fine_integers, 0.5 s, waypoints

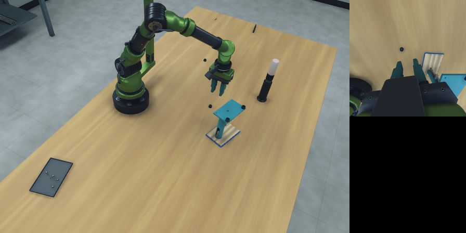R 360 155 884, 1 -1 -100, 100 -8 1, 30. Camera 613 -773 1724, -30 61 -74, 87 48 4
36030,15540,88412,22977,21262,12,3010

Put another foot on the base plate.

33704,16738,78449,22193,22223,-4,3010
